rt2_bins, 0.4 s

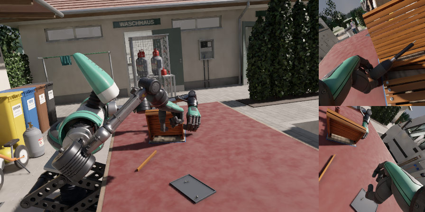R 489 -344 192, 0 0 -100, 77 64 0, 13, tips 17 27 106, 17 66 107, 6 44 74, -10 41 66, -21 39 59. L 667 68 40, -28 -14 -95, 3 99 -16, 24, tips 15 -25 124, 21 -65 124, 5 -63 126, -13 -64 121, -28 -64 109. Base. Camera 359 -1144 481, 12 97 -22, 99 -14 -9

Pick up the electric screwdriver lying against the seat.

0 128 128 128 128 128 128 222 128 128 128 128 128 128 128 128 128 128 128 128 128 128 128 125 139 158 128 128 128 232 128 128 128 128 128 128 128 128 128 128 128 128 128 128 128 128 128 128
